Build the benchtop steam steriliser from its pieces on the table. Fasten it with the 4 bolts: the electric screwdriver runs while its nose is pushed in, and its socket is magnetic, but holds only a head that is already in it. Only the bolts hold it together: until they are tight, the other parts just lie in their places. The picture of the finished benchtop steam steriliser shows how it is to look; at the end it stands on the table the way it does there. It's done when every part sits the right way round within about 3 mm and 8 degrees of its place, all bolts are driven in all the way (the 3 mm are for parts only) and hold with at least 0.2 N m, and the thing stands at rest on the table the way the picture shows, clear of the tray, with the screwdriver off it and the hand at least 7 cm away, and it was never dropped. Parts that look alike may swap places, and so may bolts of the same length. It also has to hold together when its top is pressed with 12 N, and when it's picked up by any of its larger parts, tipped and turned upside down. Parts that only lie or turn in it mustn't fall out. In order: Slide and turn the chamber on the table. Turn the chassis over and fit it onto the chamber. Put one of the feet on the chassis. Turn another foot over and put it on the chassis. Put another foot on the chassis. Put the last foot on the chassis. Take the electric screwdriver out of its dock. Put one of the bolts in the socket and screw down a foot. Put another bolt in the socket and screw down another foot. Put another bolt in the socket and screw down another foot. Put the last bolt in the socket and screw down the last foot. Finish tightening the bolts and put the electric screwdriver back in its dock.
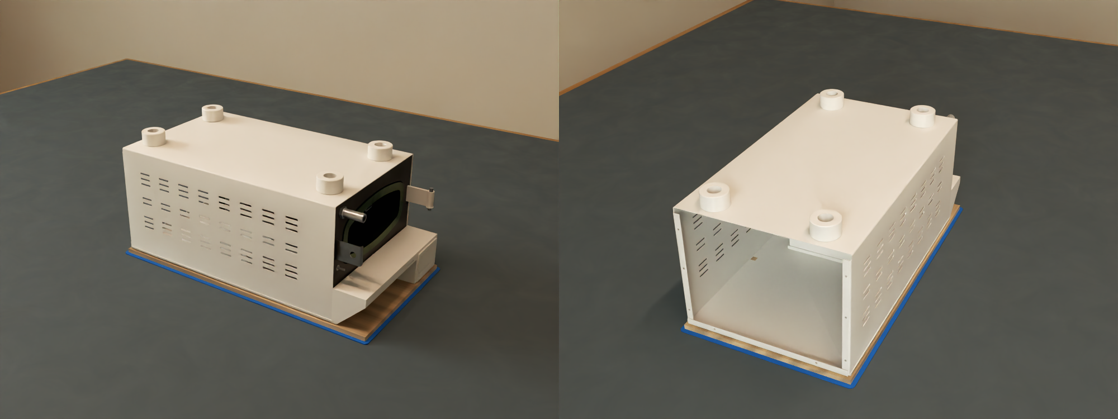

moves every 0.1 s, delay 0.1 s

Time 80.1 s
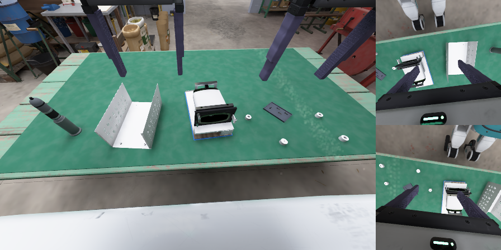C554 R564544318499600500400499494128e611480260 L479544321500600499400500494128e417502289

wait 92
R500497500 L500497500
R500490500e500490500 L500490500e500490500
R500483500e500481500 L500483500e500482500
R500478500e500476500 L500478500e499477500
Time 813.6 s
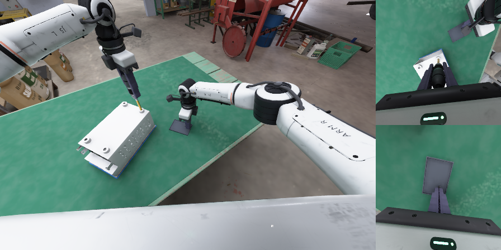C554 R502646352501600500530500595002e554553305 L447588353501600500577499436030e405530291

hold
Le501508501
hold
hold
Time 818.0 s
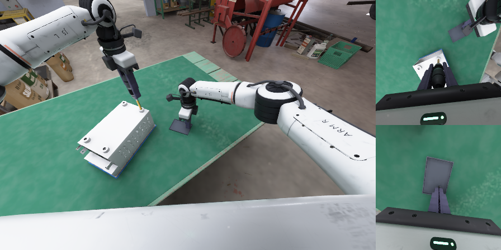C554 R502645352501600500530500595002e554552305 L447588354501600500577499436030e405532291

hold
hold
L500505500
hold
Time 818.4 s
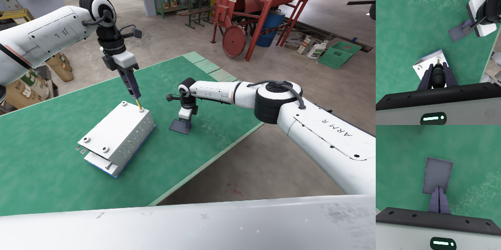C554 R502645352501600500530500595002e554552305 L447588354501600500577499436030e405532291

hold
hold
hold
hold
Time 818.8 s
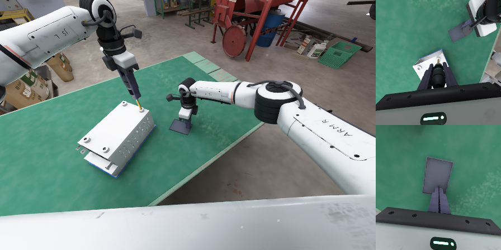C554 R502645352501600500530500595002e554552305 L447589354501600500577499436030e405532291

hold
hold
hold
hold
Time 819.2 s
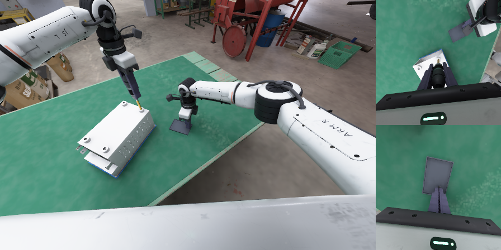C554 R502645352501600500530500595002e554552305 L447589354501600500577499436030e405532291

hold
hold
hold
hold
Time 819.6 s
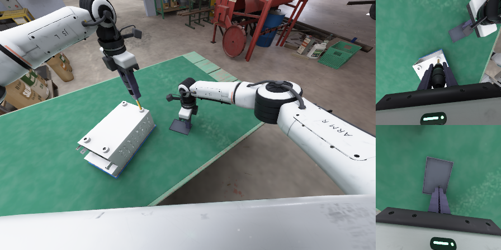C554 R502645352501600500530500595002e554552305 L447589354501600500577499437030e405532291

hold
hold
hold
hold
